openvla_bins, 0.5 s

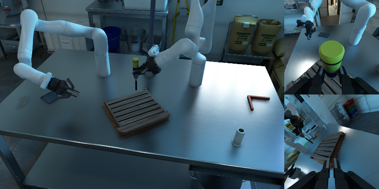R -371 -6 1266, 92 40 3, -39 91 -15, 8. L -23 -129 1234, -75 27 61, 40 -55 73, 31. Camera 914, 0 -79 -61

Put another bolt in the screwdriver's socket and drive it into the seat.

113 122 141 191 150 151 25 190 137 167 128 146 142 1
